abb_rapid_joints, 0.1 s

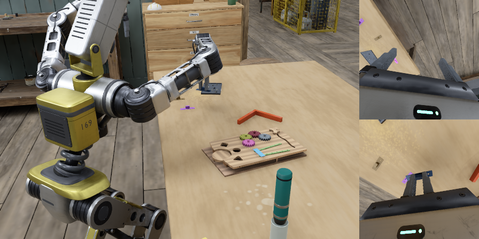R joints 107 20 -106 61 -71 90 -150, 561 -142 96, 0 0 -100, 14 -99 0, 17. L joints 131 33 -106 57 -65 115 -156, 492 282 312, 1 0 -100, -1 100 0, 110. Torso joints 229. Base. Camera -767 -951 691, 73 52 -43, 56 -82 -4
T_ROB_R: MoveAbsJ [107.0,20.2,-105.8,61.1,-71.3,89.6,-149.6], vmax, fine, tool0;
T_ROB_R: g_MoveTo 17.0;
T_ROB_L: MoveAbsJ [131.4,33.4,-105.9,56.6,-65.1,115.2,-156.0], vmax, fine, tool0;
T_ROB_L: g_MoveTo 110.0;
Set_torso [229.4];
Set_base [0.0,0.0,0.0];

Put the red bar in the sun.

T_ROB_R: MoveAbsJ [107.3,21.8,-105.9,63.2,-71.5,89.5,-148.8], vmax, fine, tool0;
T_ROB_R: g_MoveTo 12.3;
T_ROB_L: MoveAbsJ [131.5,33.4,-105.9,56.6,-65.1,115.3,-155.9], vmax, fine, tool0;
